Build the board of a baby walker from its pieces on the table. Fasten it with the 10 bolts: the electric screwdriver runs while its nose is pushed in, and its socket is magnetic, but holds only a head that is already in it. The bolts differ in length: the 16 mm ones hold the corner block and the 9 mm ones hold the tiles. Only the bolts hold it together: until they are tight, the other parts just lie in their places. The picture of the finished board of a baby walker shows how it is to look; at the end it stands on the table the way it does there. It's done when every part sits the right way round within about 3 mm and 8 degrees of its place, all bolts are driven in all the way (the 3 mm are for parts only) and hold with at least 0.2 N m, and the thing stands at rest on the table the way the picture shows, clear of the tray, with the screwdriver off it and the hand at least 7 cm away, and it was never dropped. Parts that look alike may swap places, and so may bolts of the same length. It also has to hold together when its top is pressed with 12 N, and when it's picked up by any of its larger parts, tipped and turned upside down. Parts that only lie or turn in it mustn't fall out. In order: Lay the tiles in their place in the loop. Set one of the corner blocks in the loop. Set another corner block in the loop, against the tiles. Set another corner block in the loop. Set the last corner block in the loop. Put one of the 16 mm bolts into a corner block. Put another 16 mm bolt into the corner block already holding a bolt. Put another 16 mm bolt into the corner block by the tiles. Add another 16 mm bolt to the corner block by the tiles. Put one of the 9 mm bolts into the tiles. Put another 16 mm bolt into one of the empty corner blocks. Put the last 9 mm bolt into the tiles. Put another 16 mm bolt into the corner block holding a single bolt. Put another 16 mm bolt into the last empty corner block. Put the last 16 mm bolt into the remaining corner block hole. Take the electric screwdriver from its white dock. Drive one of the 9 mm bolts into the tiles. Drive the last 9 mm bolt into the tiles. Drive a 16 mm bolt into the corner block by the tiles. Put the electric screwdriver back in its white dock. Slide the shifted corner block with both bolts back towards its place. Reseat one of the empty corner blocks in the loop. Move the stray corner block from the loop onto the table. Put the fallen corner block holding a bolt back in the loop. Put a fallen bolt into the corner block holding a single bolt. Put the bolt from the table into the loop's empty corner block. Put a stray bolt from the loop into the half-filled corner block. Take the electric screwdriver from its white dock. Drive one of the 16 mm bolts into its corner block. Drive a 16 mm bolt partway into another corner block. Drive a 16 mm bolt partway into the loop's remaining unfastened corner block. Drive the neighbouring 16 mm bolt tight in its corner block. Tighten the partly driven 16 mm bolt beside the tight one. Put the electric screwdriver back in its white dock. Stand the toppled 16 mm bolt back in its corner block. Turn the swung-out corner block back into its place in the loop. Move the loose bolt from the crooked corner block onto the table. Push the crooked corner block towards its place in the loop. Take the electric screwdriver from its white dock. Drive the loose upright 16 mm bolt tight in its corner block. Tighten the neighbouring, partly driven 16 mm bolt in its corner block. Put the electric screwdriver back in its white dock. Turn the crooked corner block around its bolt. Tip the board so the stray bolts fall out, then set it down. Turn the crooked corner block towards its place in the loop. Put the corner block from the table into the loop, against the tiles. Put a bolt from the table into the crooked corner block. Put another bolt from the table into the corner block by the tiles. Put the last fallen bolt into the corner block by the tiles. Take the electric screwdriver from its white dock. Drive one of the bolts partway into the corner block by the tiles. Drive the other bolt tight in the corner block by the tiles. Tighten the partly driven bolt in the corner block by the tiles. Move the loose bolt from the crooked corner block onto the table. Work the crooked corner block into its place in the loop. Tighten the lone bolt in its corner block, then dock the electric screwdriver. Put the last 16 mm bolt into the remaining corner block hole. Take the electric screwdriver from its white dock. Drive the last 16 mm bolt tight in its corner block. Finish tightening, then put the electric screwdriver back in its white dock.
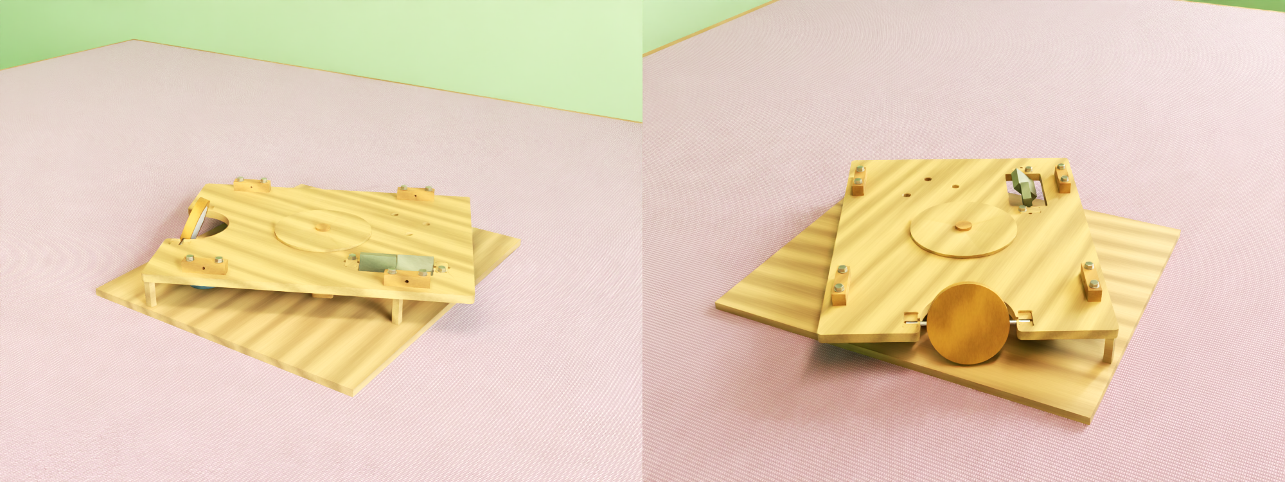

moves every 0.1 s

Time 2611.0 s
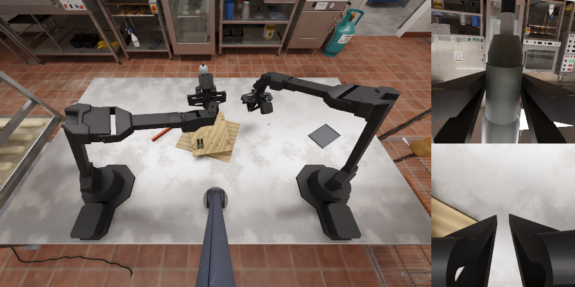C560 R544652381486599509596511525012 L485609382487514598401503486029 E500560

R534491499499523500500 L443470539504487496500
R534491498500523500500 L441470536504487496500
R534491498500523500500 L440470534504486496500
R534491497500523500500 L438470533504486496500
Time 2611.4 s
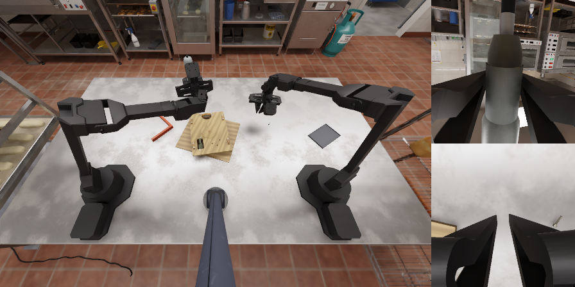C560 R555653380491599508600509498012 L468608395472514595404503472029 E500560

R534492496500523499500 L437470531504486496500
R534493495500523499500 L436470529504486496500
R532495494500522499500 L435471526505486497500
R529497493500521499500 L434472523505486497500
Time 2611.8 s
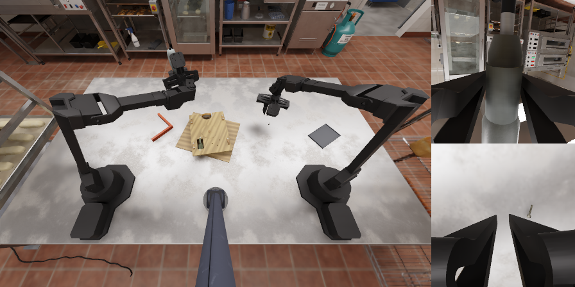C560 R566655378495600506596506471012 L450606405458514590410503457029 E500560

R525504493500518499500 L433472519505486497500
R521514494500515499500 L432471516505486497500
R515518497500510499500 L432470513505486498500
R509517499 L431471510505486498500
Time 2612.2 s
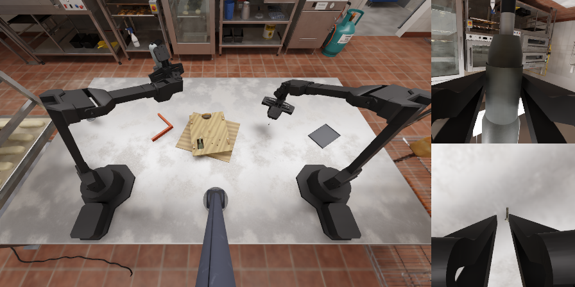C560 R573659375498600505589504454012 L429605412445514582417503444029 E500560

R504513500 L431471508505486498500
L431470506505486498500
L431471503505486498500
L431472500505486498500
